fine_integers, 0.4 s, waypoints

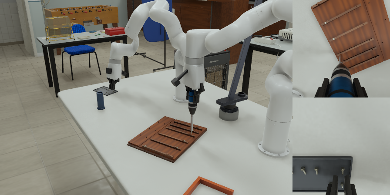R 387 -670 47, 23 9 -97, -33 94 0, 10. L 307 80 217, 0 -1 -100, 0 -100 1, 37. Camera 1018 978 688, -44 -81 -39, -88 48 -3
38749,-67018,4739,-4855,28544,665,1000,30686,7978,21746,31360,-5,14,3726

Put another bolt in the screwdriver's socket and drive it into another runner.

38748,-67016,4745,-4855,28543,668,1000,30709,7975,21271,31349,-11,31,2750
